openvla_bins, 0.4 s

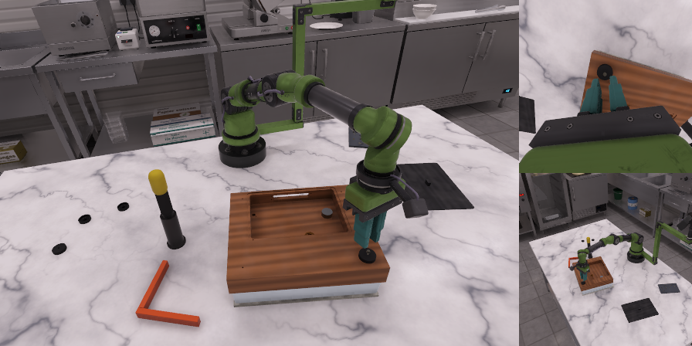R 204 120 581, 6 84 53, -87 31 -39, 18. Camera 592, -5 -81 -58

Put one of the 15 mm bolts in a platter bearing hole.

128 136 133 130 132 128 49
